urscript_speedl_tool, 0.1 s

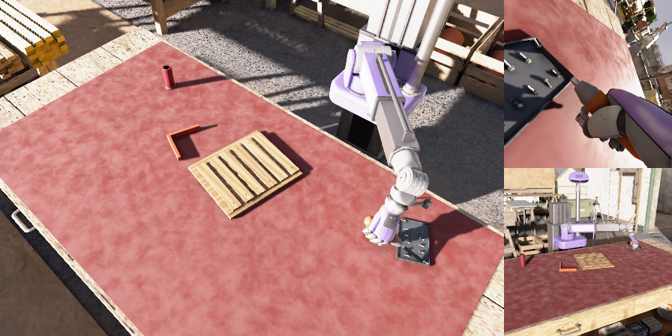R 370 1075 601, -25 93 27, -30 19 -93, 0, tips 36 65 102, 19 31 73, 6 28 74, -8 26 70, -20 27 70. Base. Camera 1092, 0 77 63, 100 0 0

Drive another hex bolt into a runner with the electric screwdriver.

speedl(in_tool([0.008, 0.001, -0.008, 0.00, 0.00, 0.00]), a=5)
rq_move(255)
set_thumb([0.000, 0.000, 0.000])
set_index([0.000, 0.000, 0.000])
set_middle([0.000, 0.000, 0.000])
set_ring([0.000, 0.000, 0.000])
set_little([0.000, 0.000, 0.000])
set_base([0.000, 0.000, 0.00])
